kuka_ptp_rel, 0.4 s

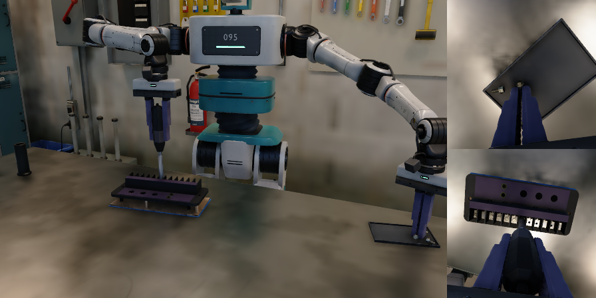R joints 98 35 -100 102 -85 83 66, 451 -137 198, 0 0 -100, 1 -100 0, 33. L joints 60 49 -65 32 -102 75 -49, 508 576 16, 0 0 -100, -50 -87 0, 4. Torso joints 393. Base. Camera 1460 332 495, -92 -25 -29, -26 97 0

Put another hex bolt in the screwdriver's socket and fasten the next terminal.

R: PTP_REL {A1 -0.03, A2 0.46, A3 -0.07, A4 0.83, A5 -0.17, A6 -0.10, A7 0.38}
R: GRIP(0.0)
L: PTP_REL {A1 -0.01, A2 0.03, A3 0.00, A4 0.07, A5 0.00, A6 0.01, A7 0.04}
L: GRIP(0.0)
